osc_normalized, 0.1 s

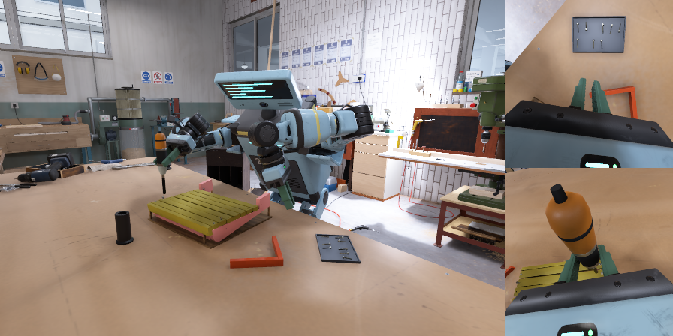R 660 -103 961, 83 0 -56, 0 -100 0, 35. L 566 344 881, -22 29 -93, 94 32 -12, 13. Base. Camera 1240 719 1153, -78 -59 -22, -60 80 0

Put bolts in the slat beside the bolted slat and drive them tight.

[0.000, -0.001, -0.012, 0.000, 0.000, 0.000, 1.00, -0.049, 0.069, -0.015, 0.099, 0.027, 0.031, 0.76, 0.000, 0.000, 0.000]
